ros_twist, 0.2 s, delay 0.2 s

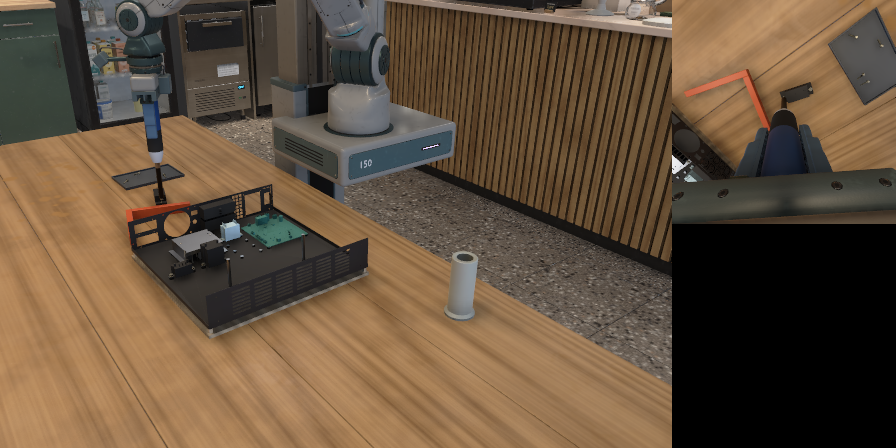R -69 -446 931, 0 -1 -100, -87 50 0, 32. Base. Camera 1146 -868 1304, -72 54 -43, 59 81 0

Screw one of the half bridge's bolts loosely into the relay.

twist: {linear: {x: 0.004, y: 0.006, z: -0.005}, angular: {x: 0.00, y: 0.00, z: 0.02}}
gripper: {position: 0.000}
cmd_vel: {linear: {x: 0.000, y: 0.000}, angular: {z: 0.00}}
